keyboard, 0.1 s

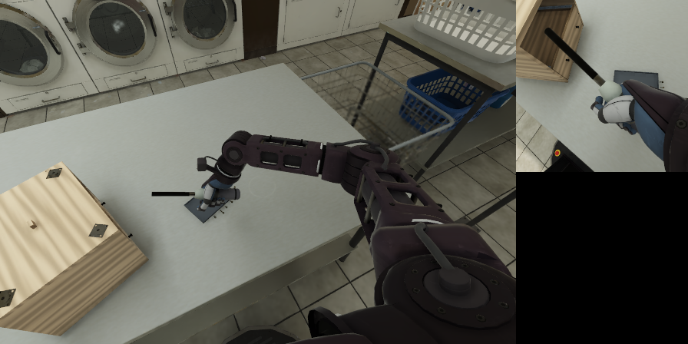R -130 549 300, -16 66 -74, -52 58 63, 0, tips 30 53 87, 17 30 60, 5 28 60, -7 24 56, -18 24 55. Base. Head -26 51. Camera 694, 0 78 62, 100 0 0

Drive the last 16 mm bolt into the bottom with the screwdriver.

> d8 f8 s5 k3 e5 l3
